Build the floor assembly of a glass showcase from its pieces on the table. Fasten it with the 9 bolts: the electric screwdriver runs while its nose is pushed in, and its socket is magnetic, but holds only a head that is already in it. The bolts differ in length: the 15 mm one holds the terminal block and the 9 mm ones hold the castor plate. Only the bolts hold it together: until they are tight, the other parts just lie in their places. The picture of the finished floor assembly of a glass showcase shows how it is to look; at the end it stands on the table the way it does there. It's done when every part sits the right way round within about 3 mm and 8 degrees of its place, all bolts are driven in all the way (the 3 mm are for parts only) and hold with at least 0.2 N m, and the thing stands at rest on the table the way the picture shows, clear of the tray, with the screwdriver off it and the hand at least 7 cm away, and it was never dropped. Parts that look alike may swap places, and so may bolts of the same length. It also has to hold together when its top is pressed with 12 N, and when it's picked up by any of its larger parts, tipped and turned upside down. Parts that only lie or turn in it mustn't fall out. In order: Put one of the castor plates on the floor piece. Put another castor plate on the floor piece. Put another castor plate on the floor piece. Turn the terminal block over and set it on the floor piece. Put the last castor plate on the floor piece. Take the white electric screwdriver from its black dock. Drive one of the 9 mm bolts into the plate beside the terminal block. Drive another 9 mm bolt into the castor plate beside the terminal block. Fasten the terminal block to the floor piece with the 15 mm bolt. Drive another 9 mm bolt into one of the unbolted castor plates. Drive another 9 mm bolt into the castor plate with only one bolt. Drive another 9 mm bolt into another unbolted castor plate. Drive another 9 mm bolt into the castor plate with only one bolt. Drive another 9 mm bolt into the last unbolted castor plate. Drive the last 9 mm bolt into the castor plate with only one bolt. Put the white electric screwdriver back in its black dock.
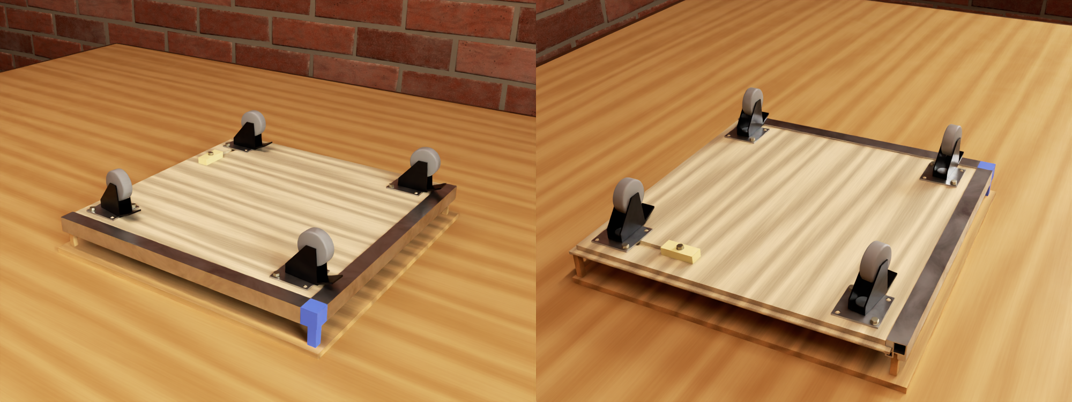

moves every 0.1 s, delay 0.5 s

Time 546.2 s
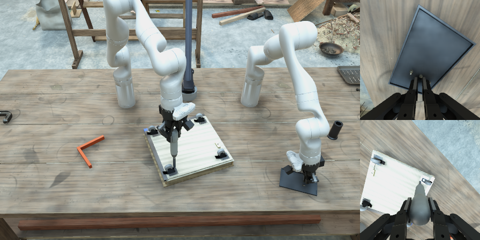C543 R493704444504600497428501430034e447599508 L630755435523597504484500599008e598620484

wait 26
R500501500
R500504500
R500506500
R500507500
R500509500
R499510500
R499510500
L500501500500500500495
hold
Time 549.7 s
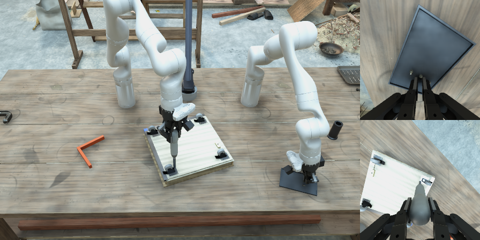C543 R493704444504600497428501430034e447599508 L630755435523597504484500599008e598620484

hold
L500501500500500500495
hold
hold
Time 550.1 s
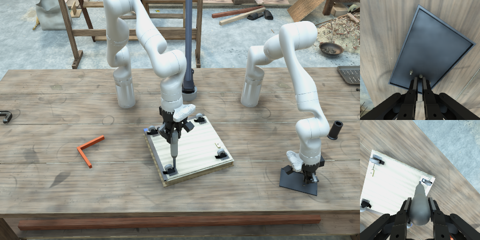C543 R493705444504600497428501430034e448600507 L630755435523597504484500599008e598620484

L500500500
L500499500
L500497500
L500494500
